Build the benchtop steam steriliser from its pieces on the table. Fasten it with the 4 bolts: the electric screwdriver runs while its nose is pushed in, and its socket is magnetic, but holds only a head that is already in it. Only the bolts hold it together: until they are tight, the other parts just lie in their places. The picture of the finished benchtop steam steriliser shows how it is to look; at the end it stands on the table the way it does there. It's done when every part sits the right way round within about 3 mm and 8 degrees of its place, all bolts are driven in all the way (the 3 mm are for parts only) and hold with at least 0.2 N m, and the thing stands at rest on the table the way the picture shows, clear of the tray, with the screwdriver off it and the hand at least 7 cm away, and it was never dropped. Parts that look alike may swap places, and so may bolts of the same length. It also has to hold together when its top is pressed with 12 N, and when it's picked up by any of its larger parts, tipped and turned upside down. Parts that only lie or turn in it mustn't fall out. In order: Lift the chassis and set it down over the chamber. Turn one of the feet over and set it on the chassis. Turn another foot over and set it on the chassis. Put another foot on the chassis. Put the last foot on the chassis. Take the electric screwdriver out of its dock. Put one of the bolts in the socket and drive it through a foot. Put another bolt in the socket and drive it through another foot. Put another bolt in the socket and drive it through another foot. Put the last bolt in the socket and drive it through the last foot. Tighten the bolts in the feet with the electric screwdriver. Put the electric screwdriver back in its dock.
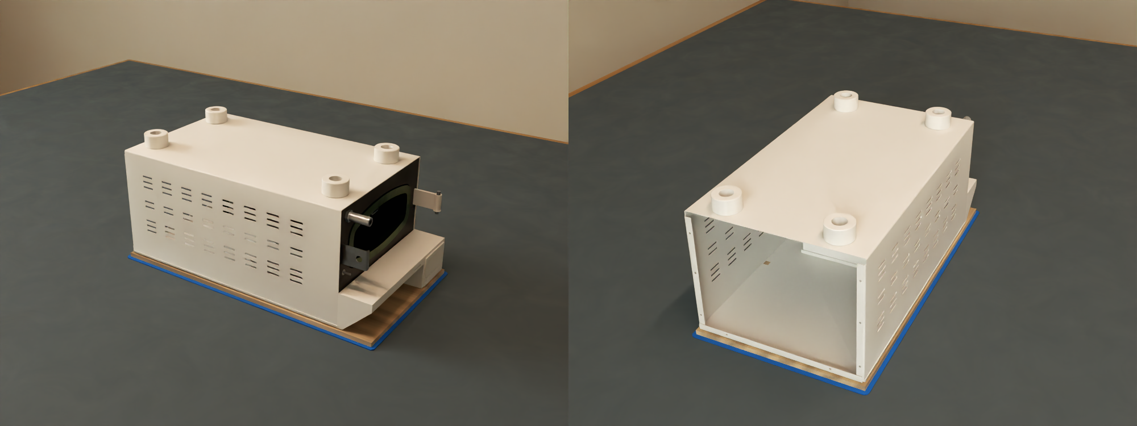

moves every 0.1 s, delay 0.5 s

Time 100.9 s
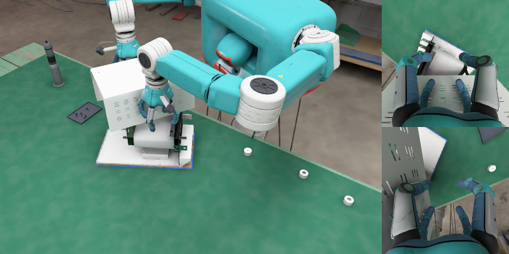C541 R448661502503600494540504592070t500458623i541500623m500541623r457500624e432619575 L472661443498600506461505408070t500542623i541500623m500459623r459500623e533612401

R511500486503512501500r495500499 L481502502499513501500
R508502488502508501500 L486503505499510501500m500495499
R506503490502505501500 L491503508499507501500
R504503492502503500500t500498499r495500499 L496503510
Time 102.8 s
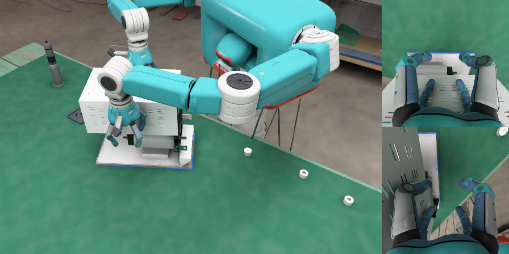C541 R456664496500600497574502568070t500458623i541500623m500541623r458500623e433620565 L454666432500600510427507432070t500542623i541500623m500459623r459500623e524615409

hold
Lm500492500r493500500
hold
hold
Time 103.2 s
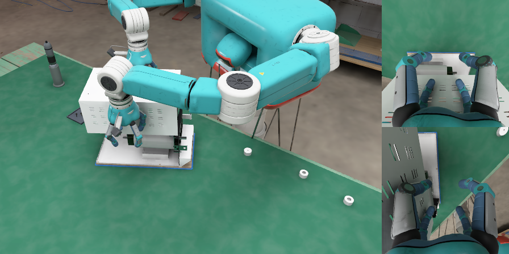C541 R456664496500600497574502567070t500458623i541500623m500541623r458500623e433620565 L454666432500600510427507432070t500542623i541500623m500459623r459500623e524615409

hold
hold
Lm500494499r495500499
hold
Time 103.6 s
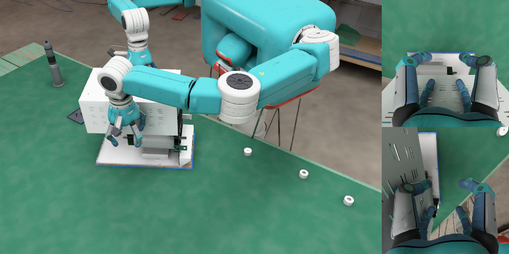C541 R456664496500600497574502568070t500458623i541500623m500541623r458500623e433620565 L454666432500600510427507432071t500542623i541500623m500458623r458500623e524615409

Rr494500500
Lm500494499
Lm500495499
hold
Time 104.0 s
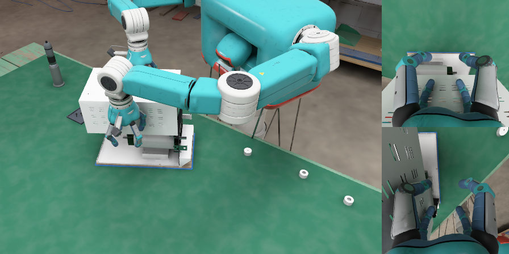C541 R456664496500600497574502568070t500458623i541500623m500541623r458500623e433620565 L454666432500600510427507432071t500542623i541500623m500457624r458500623e524615409

Rr495500499
hold
Rr496500499 Lm500494499
hold
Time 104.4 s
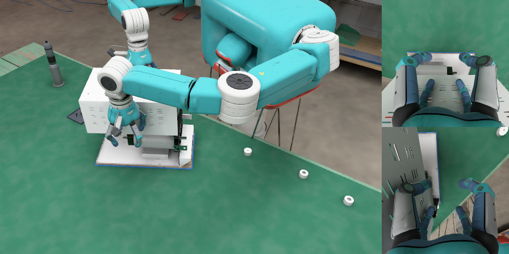C541 R456664496500600497574502567070t500458623i541500623m500541623r457500624e433620565 L454666432500600510427507432071t500542623i541500623m500458623r459500623e524615409

hold
hold
hold
hold
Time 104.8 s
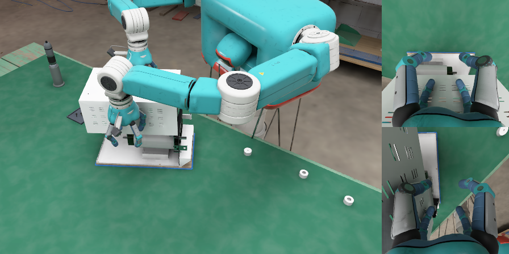C541 R456664496500600497574502567070t500458623i541500623m500541623r458500623e433620565 L454666432500600510427507432070t500542623i541500623m500458623r459500623e524615409

Lr494500500
hold
hold
hold
